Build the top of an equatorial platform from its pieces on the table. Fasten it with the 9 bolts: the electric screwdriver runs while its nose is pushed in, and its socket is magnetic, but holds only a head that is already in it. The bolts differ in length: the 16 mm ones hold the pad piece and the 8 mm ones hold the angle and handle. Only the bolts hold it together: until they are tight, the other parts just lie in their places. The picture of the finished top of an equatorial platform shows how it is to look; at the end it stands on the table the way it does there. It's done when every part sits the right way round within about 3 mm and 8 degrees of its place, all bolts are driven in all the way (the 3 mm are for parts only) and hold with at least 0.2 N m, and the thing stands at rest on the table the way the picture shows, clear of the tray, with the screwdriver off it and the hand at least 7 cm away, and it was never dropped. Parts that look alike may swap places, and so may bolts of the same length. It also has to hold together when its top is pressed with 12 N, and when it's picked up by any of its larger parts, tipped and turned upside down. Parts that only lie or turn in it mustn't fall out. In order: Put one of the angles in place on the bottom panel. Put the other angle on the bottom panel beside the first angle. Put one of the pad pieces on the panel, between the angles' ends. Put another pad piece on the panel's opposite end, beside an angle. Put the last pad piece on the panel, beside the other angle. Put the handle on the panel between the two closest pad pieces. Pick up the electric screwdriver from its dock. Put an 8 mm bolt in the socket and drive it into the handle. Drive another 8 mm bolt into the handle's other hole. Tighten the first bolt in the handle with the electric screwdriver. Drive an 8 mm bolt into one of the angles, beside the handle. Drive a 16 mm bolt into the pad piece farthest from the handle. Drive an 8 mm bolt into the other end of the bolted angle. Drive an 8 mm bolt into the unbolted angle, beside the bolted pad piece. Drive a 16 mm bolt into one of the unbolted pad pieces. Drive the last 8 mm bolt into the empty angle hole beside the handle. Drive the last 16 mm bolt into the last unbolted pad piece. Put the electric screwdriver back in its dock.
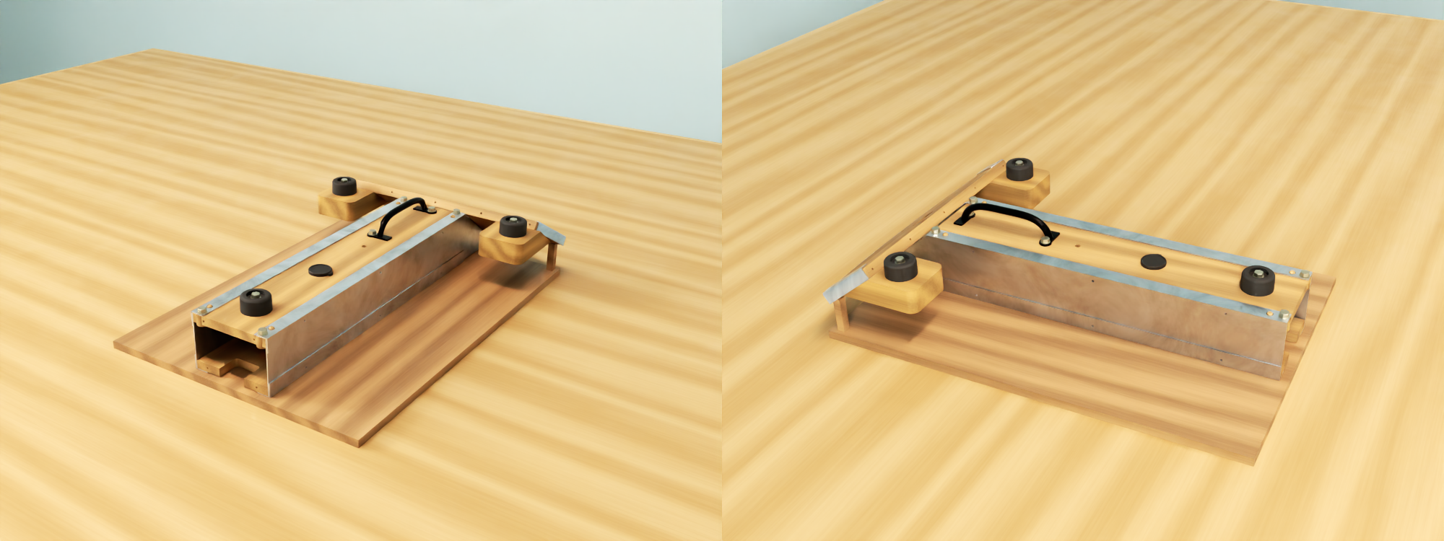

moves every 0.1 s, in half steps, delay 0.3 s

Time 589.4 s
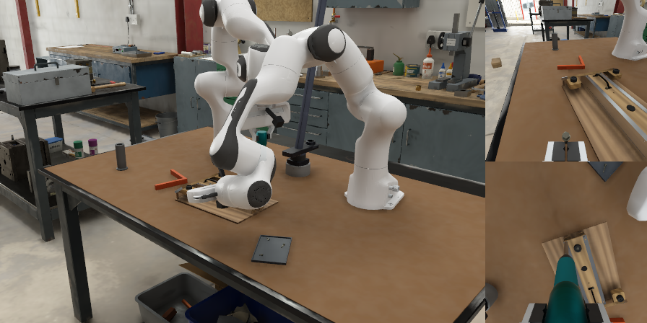C519 R512610618501600499413500450034e485513726 L472639586453529583587499550002e548536606

hold
hold
hold
R500510500
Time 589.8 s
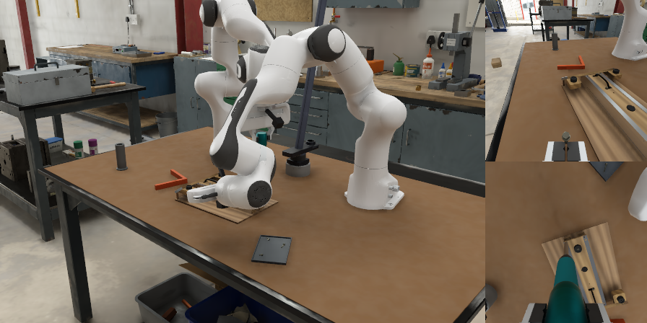C519 R512610618501600499413500450034e485514726 L472639586453529583587499550002e548536606

hold
hold
R499508502
hold
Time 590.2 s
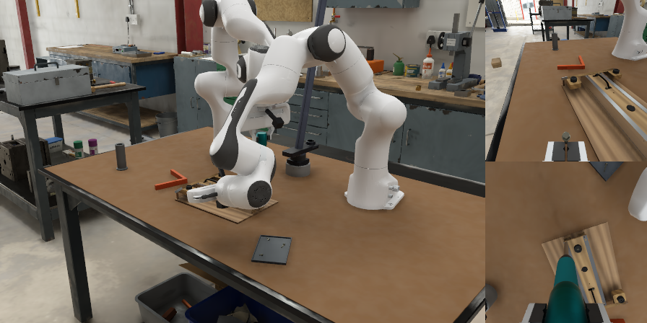C519 R512610618501600499413501450034e485514726 L472639586453529583587499550002e548536606

hold
R499510502
hold
hold
